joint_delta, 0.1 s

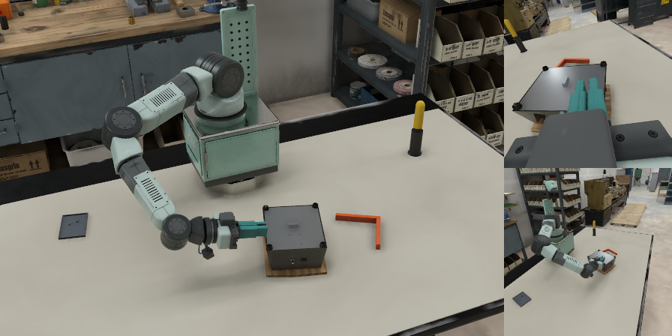R joints 68 92 60 87 5 62 -119, 469 -78 152, 12 98 -16, 99 -12 -1, 6. Camera 1723 -533 1198, -79 28 -54, 35 94 -3

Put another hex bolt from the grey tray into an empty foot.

R482523498481498488490498
